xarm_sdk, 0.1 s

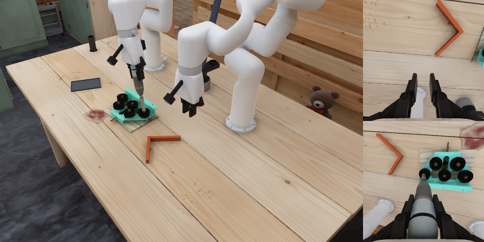R 367 26 221, -2 18 -98, 9 -98 -18, 36. L 329 305 190, -1 0 -100, 9 -100 0, 24. Camera 890 962 810, -49 -61 -62, -78 62 0
right.set_servo_cartesian([367.4, 25.7, 221.1, -169.5, 0.2, 5.3])
right.set_gripper_position(343)
left.set_servo_cartesian([328.8, 305.2, 190.0, 180.0, 0.3, 5.2])
left.set_gripper_position(234)

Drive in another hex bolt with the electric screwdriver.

right.set_servo_cartesian([366.5, 33.5, 222.2, -173.0, 0.1, 5.3])
right.set_gripper_position(1)
